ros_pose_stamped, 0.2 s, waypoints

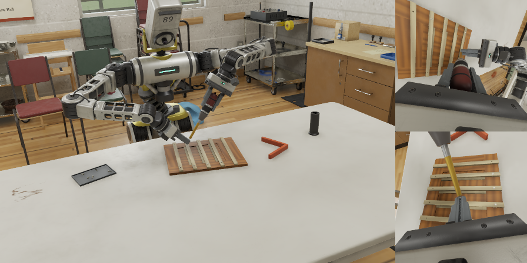R 404 -37 87, 0 71 -70, 100 0 0, 2. L 405 67 218, 0 -57 -82, -19 -80 56, 36. Base. Camera 1744 -518 734, -85 34 -39, 39 92 -5
right_pose: {position: {x: 0.4042, y: -0.0369, z: 0.0872}, orientation: {x: -0.652, y: -0.653, z: -0.273, w: 0.273}}
right_gripper: {position: 0.0017}
left_pose: {position: {x: 0.4046, y: 0.0666, z: 0.2176}, orientation: {x: 0.950, y: -0.092, z: 0.030, w: 0.298}}
left_gripper: {position: 0.0360}
base: {forward: 0.0000, left: 0.0000, turn_left: 0.000}

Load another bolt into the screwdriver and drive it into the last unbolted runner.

right_pose: {position: {x: 0.4037, y: -0.0356, z: 0.0872}, orientation: {x: -0.652, y: -0.653, z: -0.274, w: 0.273}}
right_gripper: {position: 0.0000}
left_pose: {position: {x: 0.4049, y: 0.0675, z: 0.2186}, orientation: {x: 0.955, y: 0.010, z: -0.003, w: 0.298}}
left_gripper: {position: 0.0000}
base: {forward: -0.0001, left: 0.0000, turn_left: 0.000}
